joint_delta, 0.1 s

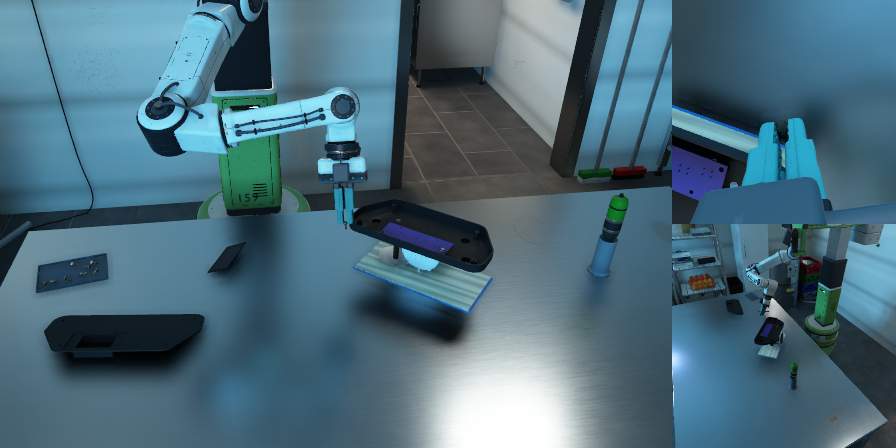R joints 30 64 -95 120 -137 97 -80, 701 200 170, 38 1 -92, -22 -97 -10, 8. Torso joints 490. Base. Camera 1738 37 844, -83 11 -55, 13 99 0

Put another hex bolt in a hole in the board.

R400525512453539503483498
